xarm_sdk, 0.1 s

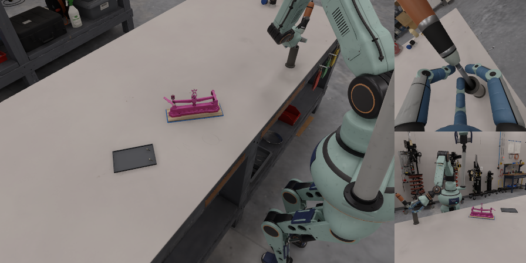R 376 -494 136, -2 -87 -50, -53 43 -73, 23, tips 0 -19 147, 17 9 147, -17 11 147. Base. Camera -14 779 836, 42 -55 -73, -80 -60 -1
arm.set_servo_cartesian([376.5, -494.0, 135.7, -124.4, -27.9, -163.8])
arm.set_gripper_position(136)
arm.move_thumb(0.0, -19.2, 146.5)
arm.move_index(16.8, 9.5, 146.8)
arm.move_middle(-16.6, 10.6, 146.7)
base.move(0.0, 0.0, 0.0)

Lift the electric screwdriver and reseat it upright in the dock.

arm.set_servo_cartesian([375.8, -494.4, 135.9, -126.3, -27.7, -162.9])
arm.set_gripper_position(150)
arm.move_thumb(0.0, -18.7, 146.5)
arm.move_index(17.0, 9.4, 146.7)
arm.move_middle(-17.5, 15.1, 148.2)
base.move(0.0, 0.1, 0.0)
